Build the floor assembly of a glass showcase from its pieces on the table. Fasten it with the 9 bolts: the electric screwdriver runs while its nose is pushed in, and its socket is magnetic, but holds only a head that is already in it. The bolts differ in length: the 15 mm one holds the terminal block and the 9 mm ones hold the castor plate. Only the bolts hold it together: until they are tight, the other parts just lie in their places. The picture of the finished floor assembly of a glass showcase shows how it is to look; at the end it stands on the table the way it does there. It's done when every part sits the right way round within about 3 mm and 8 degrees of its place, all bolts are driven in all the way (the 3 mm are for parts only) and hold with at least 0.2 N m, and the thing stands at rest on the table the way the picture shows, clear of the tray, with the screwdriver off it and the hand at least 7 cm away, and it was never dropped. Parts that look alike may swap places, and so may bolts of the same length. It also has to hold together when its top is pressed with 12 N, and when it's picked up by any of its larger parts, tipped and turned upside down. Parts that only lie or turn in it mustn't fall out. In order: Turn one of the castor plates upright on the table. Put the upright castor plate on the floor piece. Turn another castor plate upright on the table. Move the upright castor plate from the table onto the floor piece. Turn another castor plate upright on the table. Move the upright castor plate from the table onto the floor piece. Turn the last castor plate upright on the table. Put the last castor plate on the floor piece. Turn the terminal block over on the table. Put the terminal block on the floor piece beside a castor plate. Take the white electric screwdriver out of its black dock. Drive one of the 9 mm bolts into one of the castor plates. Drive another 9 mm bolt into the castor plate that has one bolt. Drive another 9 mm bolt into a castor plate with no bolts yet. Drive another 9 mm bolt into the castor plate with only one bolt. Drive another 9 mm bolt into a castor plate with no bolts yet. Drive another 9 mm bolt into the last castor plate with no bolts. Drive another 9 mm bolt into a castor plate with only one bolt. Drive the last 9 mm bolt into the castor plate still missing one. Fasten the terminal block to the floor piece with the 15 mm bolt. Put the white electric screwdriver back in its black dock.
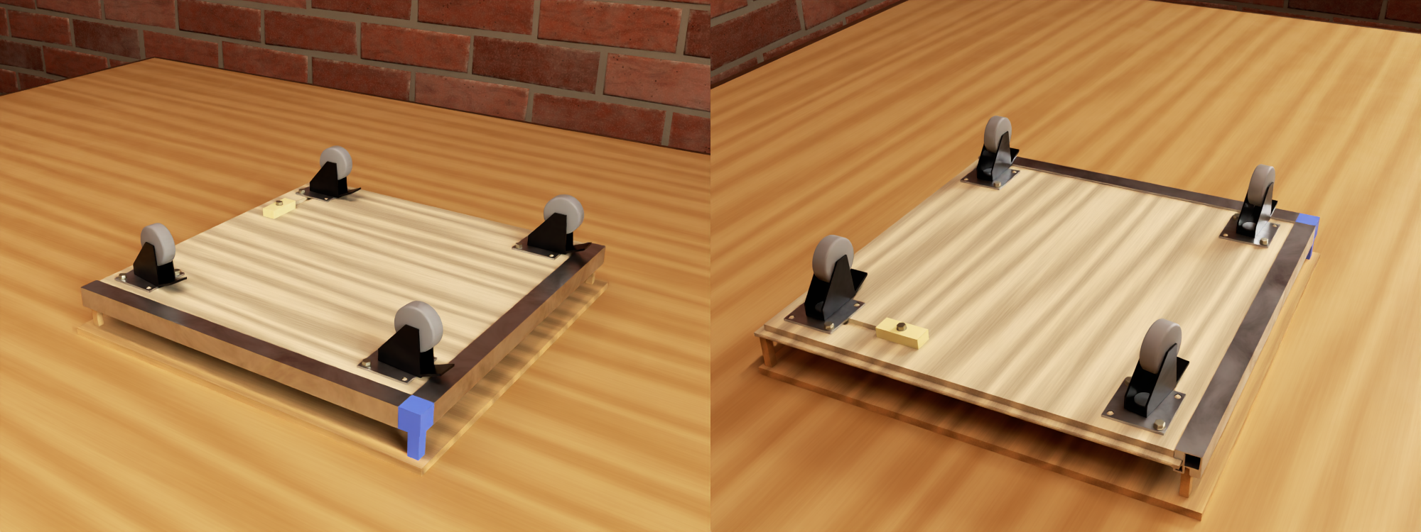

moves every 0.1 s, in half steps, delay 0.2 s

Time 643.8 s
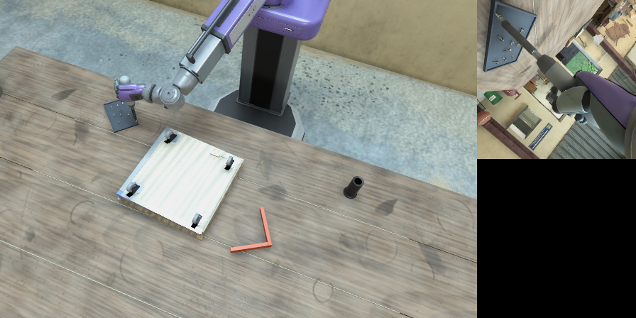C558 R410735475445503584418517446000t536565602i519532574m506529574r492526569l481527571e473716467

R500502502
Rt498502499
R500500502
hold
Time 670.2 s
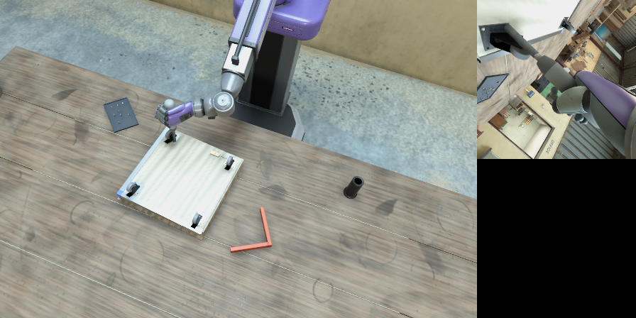C558 R445731442415505553449517416000t535565602i519532574m506529574r492526569l480527570e509711461

Rt499500500
hold
Rr500503483
hold
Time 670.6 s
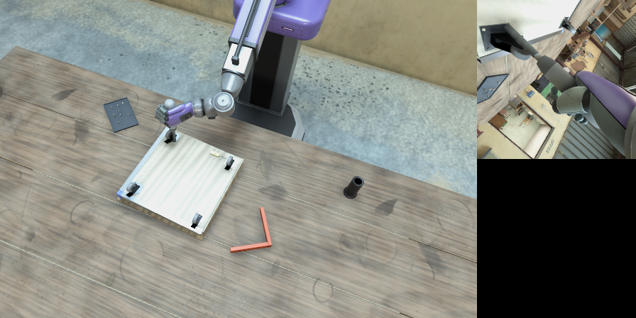C558 R445731442415505553449516416000t535565602i519532574m506529574r492526569l480527570e509711461

hold
hold
hold
hold
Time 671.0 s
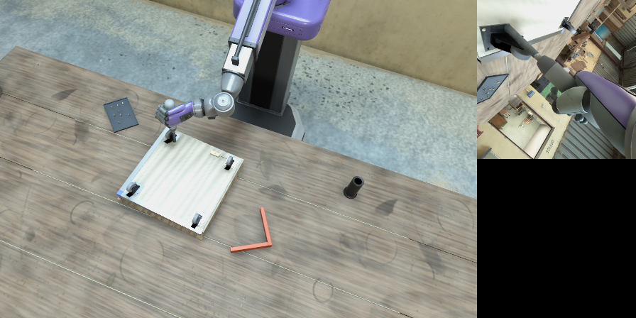C558 R445731442415505553449516416000t535564602i519532574m506529574r492526569l480527570e509711461

hold
R500506500
hold
R500506498
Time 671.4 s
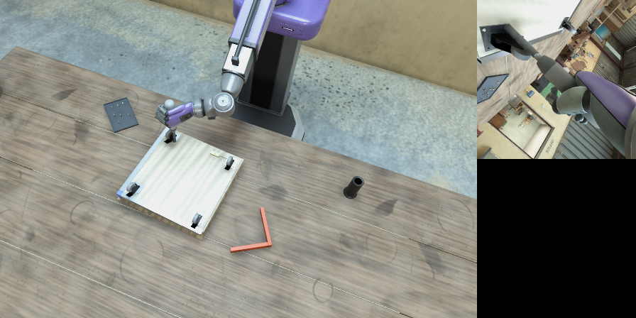C558 R445731442415505553449516416000t535564602i519532574m506529574r492526569l480527570e509711461

hold
hold
hold
hold
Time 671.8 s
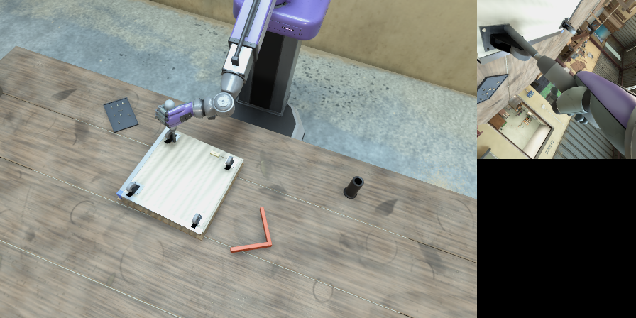C558 R445731442415505552449517416000t535564602i519532574m506529574r492526569l480527570e509711461

Rt498502499
Rr501502483
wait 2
Rt498502499
R500502500
R502496498t498503499
R500492498
R500492498
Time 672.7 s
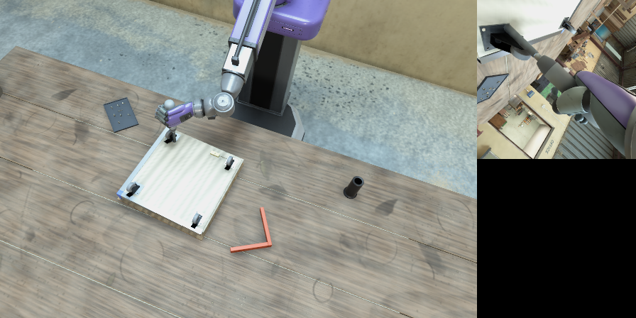C558 R445731442415505553449517416000t534565602i518532574m506529574r492526569l480527570e509711461

R500492500
R500488502
R502484502r500502483
R504482502
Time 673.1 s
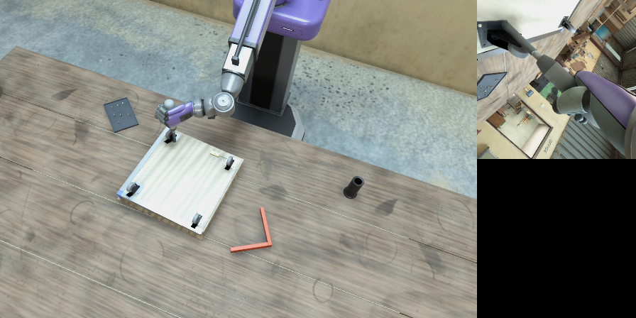C558 R445729442415503552449517416000t534565602i518532574m506529574r492526569l480527571e509710461

R504484502r499502483
R500490502
hold
Rt498503498
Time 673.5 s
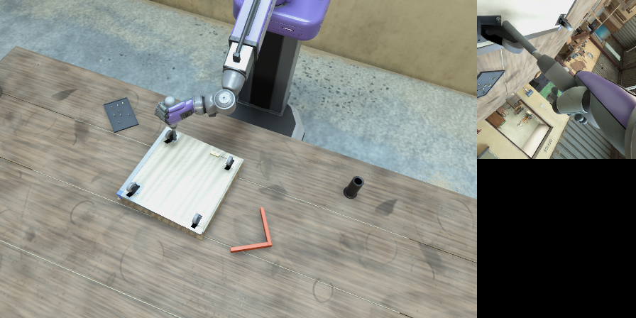C558 R446727442415503553449517416000t534565602i518532574m506529574r492526569l480527571e510708461

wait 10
Rl503500479
hold
hold
hold
hold
hold
Rl502499480
hold
hold
hold
Rr499502482
hold
hold
hold
hold
hold
Rt499502499
hold
hold
hold
hold
Rr500502483
hold
hold
R502488502t498502499
R504476500
R506458501
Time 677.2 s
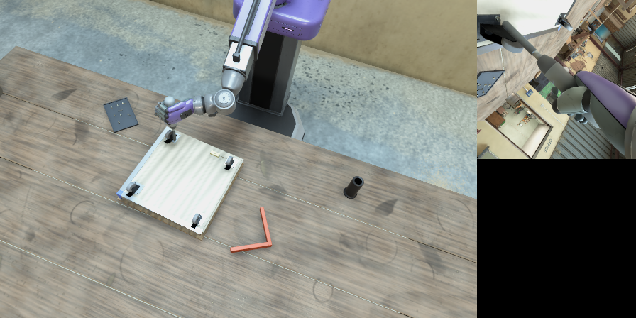C558 R446726442415503553449517416000t535565602i518532574m506529574r492526569l480527570e510707461

R506444502498502500500
R492442519496508500500
R475444538494514501500
R457456559492522501500
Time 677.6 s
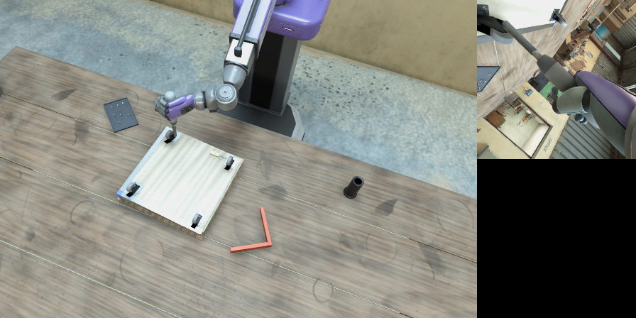C558 R447717442416504554448516416000t535565602i518532574m506529574r492526569l480527570e510699461

R446470572492528501500
R439484577494532499500l503500479
R433494579494534499500
R433506577496534500500
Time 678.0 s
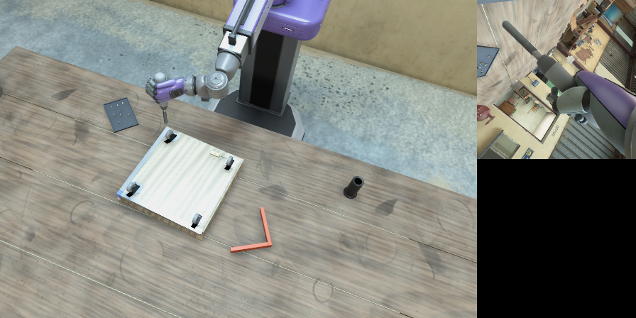C558 R438710455426506567434512426000t535565602i518532574m506529574r492526569l480527570e500693465

R436514573498534500500
R438522569498534500500
R438526567498532498500t498502498
R438532563500532498500
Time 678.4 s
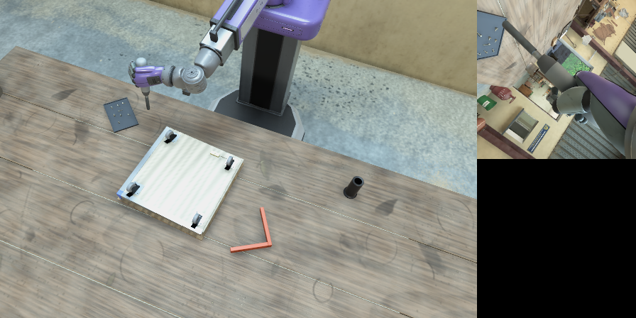C558 R424711472445508583417510445000t535565602i518532574m506529574r492526569l481527570e485696467

R441538559502532496500l502499480
R443548555502530496500
R447554554502528496500
R450556550502526496500t499502500
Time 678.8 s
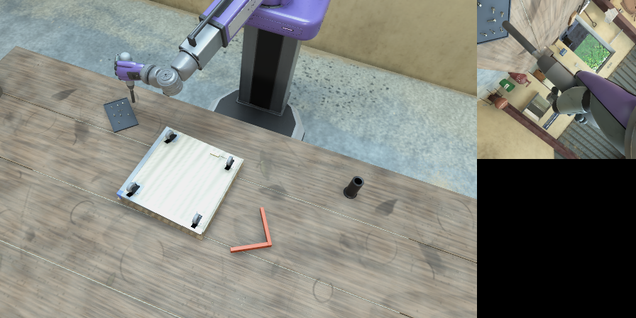C558 R412719486467507594407512466000t534566601i518532574m506529574r492526569l480527570e467703468

R450558544502524496500
R459550533502520496500
R474538522502512496500
R487520513500506498500
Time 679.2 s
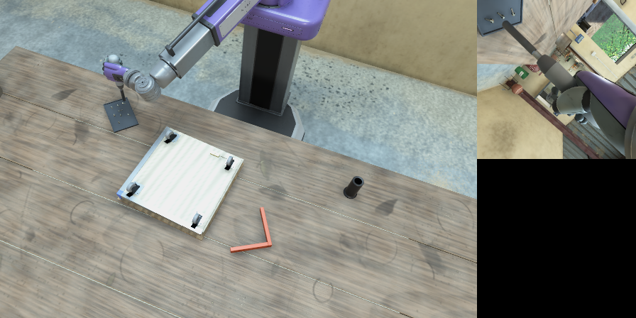C558 R402731496485505599402515485000t535565602i518532574m506529574r492526569l480527570e451714468

R496504506
Rr499502483
hold
hold
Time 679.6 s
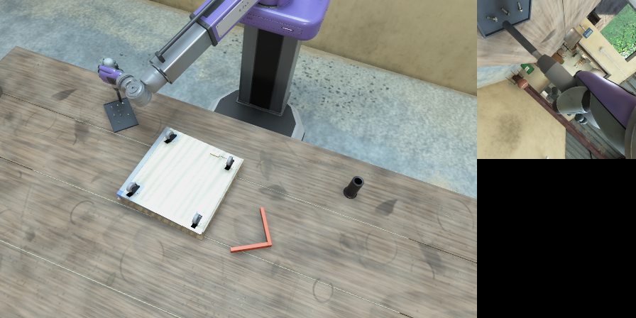C558 R400735498490503599402517489000t535565602i518532574m506529574r492526569l480527570e448717468

hold
hold
hold
Rt499503498
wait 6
Rl503500480
Rt499502499
hold
hold
Rr500503483
hold
hold
hold
Rl502499480
hold
hold
Rt500502498
hold
hold
Rt499502499r499502483
hold
hold
Rt499502500
hold
hold
hold
Rt498502499
R502500504
R503506508500500498500
R503510510t499502498
R503510506
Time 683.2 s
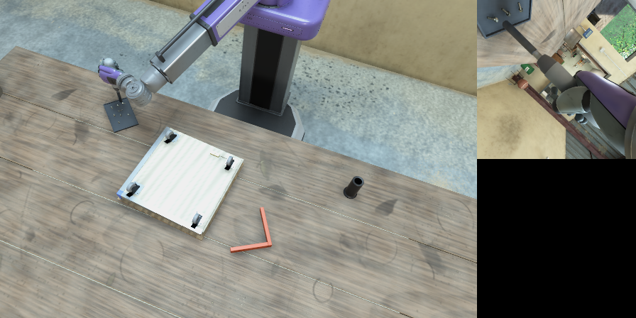C558 R400736499489503599402517489000t535565602i519532574m506529574r492526569l480527570e449717469

R502508502
R502506500
hold
R500500500
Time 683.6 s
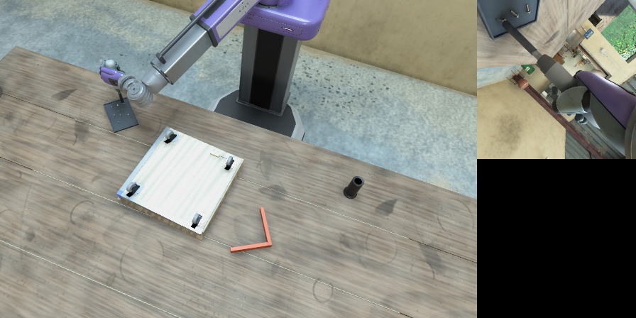C558 R400738499489503599402517489000t535565601i519532574m506529574r492526569l480527570e449719469

R498500500498494500500
R496500500498480500500
R494500499498470500500
R492500499500466500500
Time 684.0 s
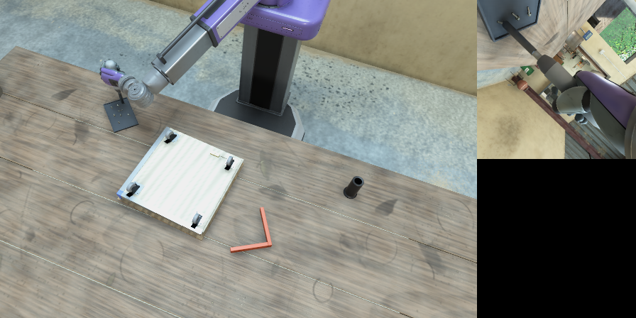C558 R399739499483503599403517483000t535565601i519532574m506529574r491526569l480527570e451719471

R492500499500464500500t499502500
R492500499500464498500
R492500497500464498500r500503483
R492500497500462498500
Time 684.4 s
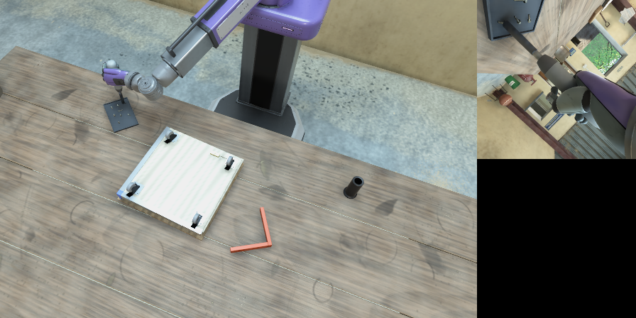C558 R397739498459504591410518460000t536565602i519532574m506529574r491526569l480527570e458719480

R494500498500468500500
R502500502500482500500t498502498
R506500502l503500479
hold
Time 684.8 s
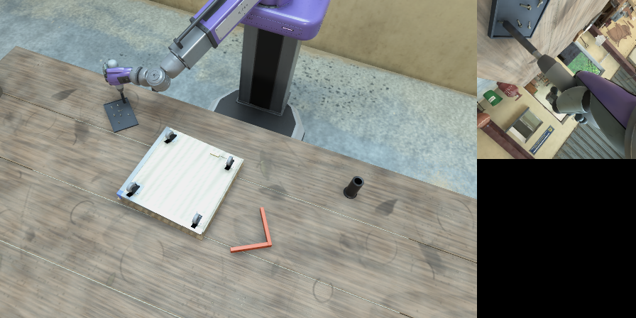C558 R395739497442504581420518442000t536565602i519532574m506529574r492526569l480527570e462718488

R502498500
R500496502
R500494502
R500488502
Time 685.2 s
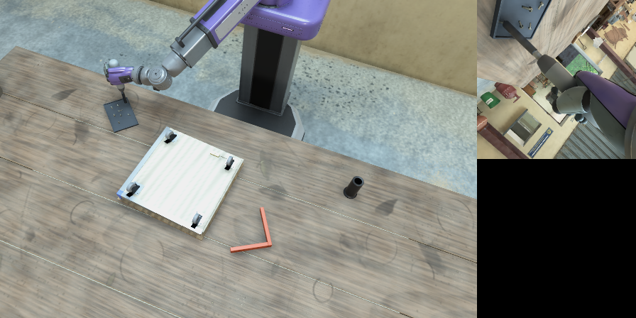C558 R395739497441504581421518442000t535565601i519532574m506529574r492526569l481527570e463718489

R502486502500504500500
R504488504498512500500l502499480
R506492504498520502500
R508494505498528502500
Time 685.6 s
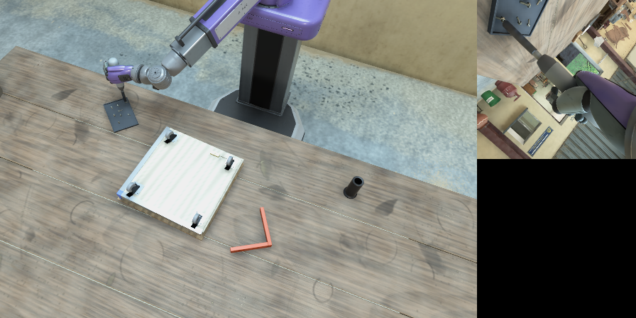C558 R396737498444503583419518445000t535565601i519532574m506529574r492526569l481527570e463716487

R508496505498532502500
R508496505498534502500t499502500
R508498503500534500500
R508502501500534498500
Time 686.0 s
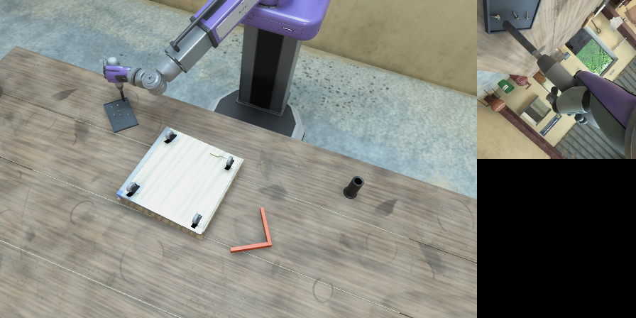C558 R398736499464503593408516464000t535565601i519532574m506529574r492526569l480527570e458717479

R506502499500534498500
R504502500498530498500t499502498
R504502500498522498500r499502483l503500480
hold
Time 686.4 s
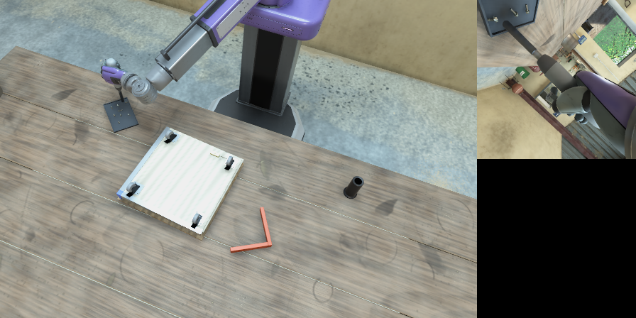C558 R400737499486503599403517486000t535565602i519532574m506529574r492526569l480527570e450718471

hold
Rt499502499
hold
Rl502499480
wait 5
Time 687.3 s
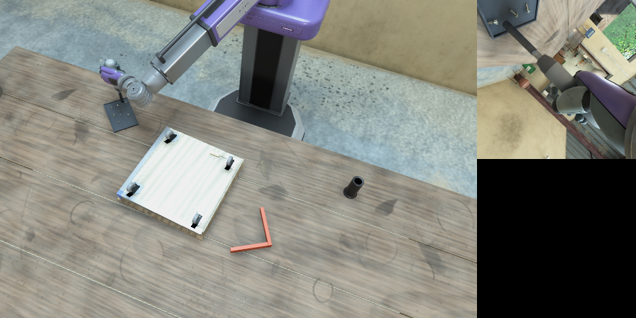C558 R400737499491503600402518490000t536565602i519532574m506529574r492526569l480527570e449718469

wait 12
Rl503500480
hold
Rr500503484
hold
Rt499502500
hold
Rl502499480
hold
Rt499503498
hold
hold
Rt499503498
hold
R502504502
R504506502
R506504502496500500500r499502483
R508500503
Rt498503498
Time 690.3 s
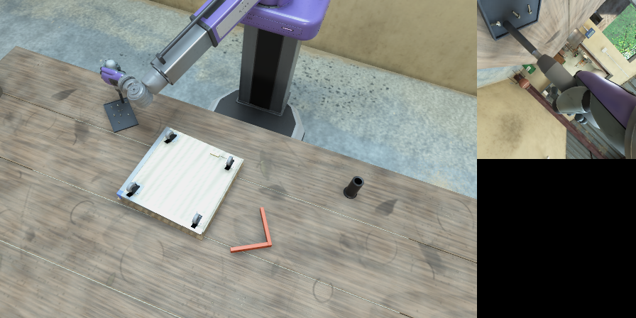C558 R401739499491503600402518490000t536565602i519532574m506529574r492526569l480527570e449719469

hold
R502494502
R504492504
R504490504
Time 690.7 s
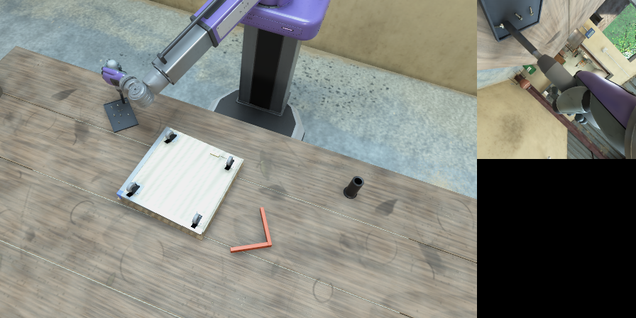C558 R402739500491504599402518490000t535566602i519532574m506529574r492526569l480527570e450719469

R504492504
R506492504t499502498
R506494504
R506496502
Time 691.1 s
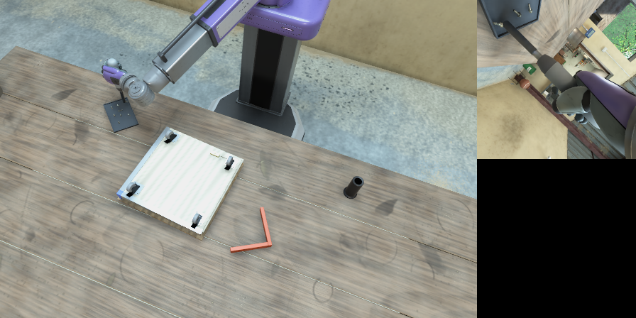C558 R402737500491504599402518490000t535566601i519532574m506529574r492526569l480527570e450718470

R506498502
R506498502t499502499l503500480
R506498502
Rt499502500
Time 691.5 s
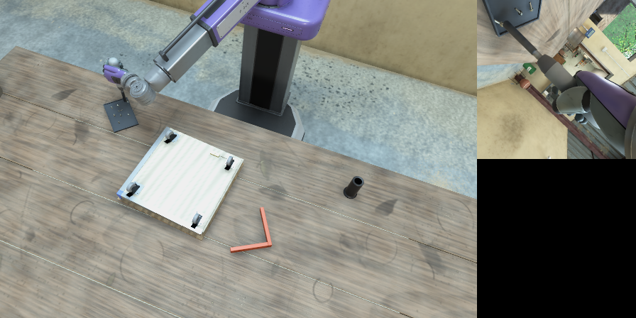C558 R403737501491504599402517490000t535566601i519532574m506529574r492526569l480527570e451717471

R502500502
Rt499502500
Rt499502499l502499480
Rr500503484
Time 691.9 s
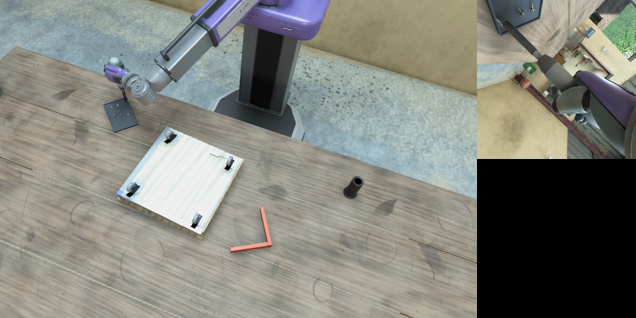C558 R404737501491504599402518490000t535565602i519532574m506529574r491526569l480527570e452717471

hold
hold
hold
hold
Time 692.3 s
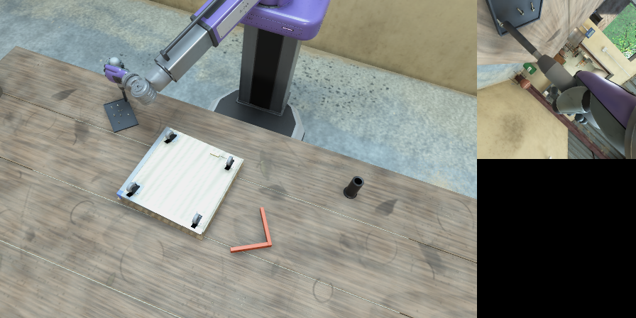C558 R404737501491505599402518490000t535565602i519532574m506529574r492526569l480527570e452717471

hold
hold
hold
Rt499502498
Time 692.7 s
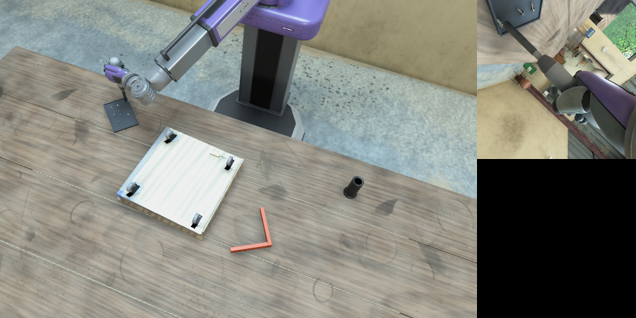C558 R404737501491505599402518490000t535565602i519532574m506529574r492526569l480527570e452717471

Rl503500480
hold
hold
hold
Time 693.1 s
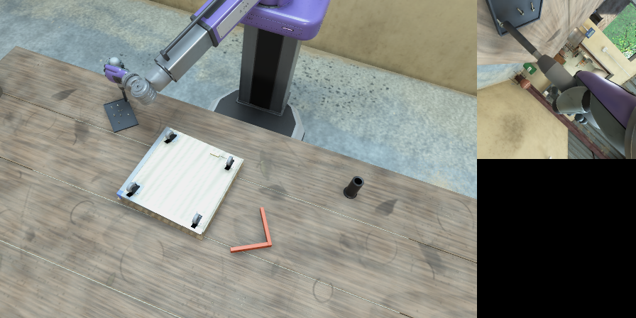C558 R404737501491505599402518490000t535566601i519532574m506529574r492526569l480527570e452717471

hold
hold
Rt499502500
Rr499502483
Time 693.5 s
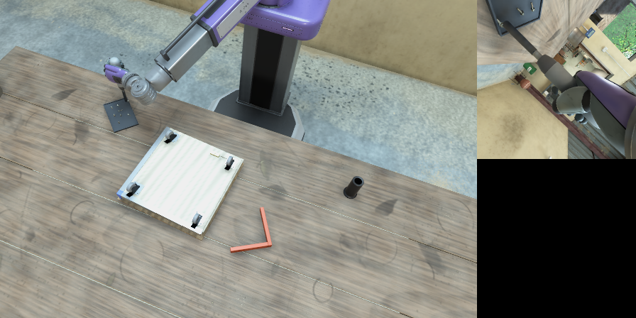C558 R404737501491505599402518490000t535566601i519532574m506529574r492526569l480527570e452717471

Rl502499480
hold
hold
hold
